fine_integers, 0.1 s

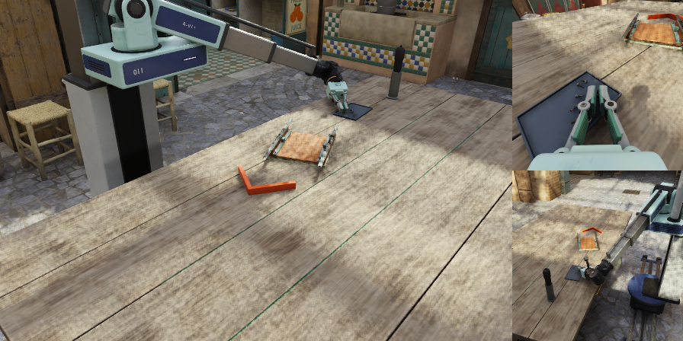R 499 577 19, 71 -61 -34, -65 -76 0, 5. Base. Camera 1292 -750 610, -60 63 -50, 73 68 0
49865,57679,1927,21487,-7956,15030,524,0,0,0

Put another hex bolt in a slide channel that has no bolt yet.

49866,57679,2627,21492,-7952,15032,569,0,-11,0
